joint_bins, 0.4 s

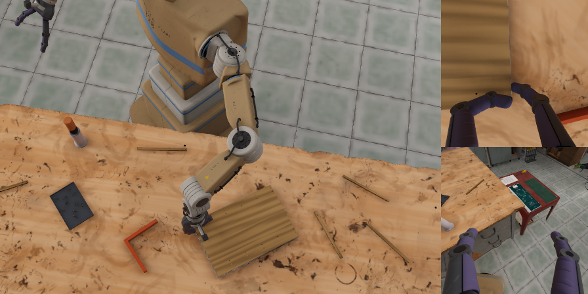R joints 138 54 -121 138 -64 -25 -105, 458 -295 230, 74 6 -67, 9 -100 0, 126, tips 0 -74 146, 0 74 147. L joints 104 64 -119 72 -67 5 -93, 417 569 24, 13 7 -99, 97 -21 11, 0, tips 0 0 146, 0 -11 109. Torso joints 409. Base. Camera 609 888 1742, -25 -27 -93, -77 63 2

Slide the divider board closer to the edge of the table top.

128 128 128 128 128 128 128 255 128 128 128 128 128 128 132 143 129 151 126 117 128 0 128 127 128 128 128 128 128 128 128 128
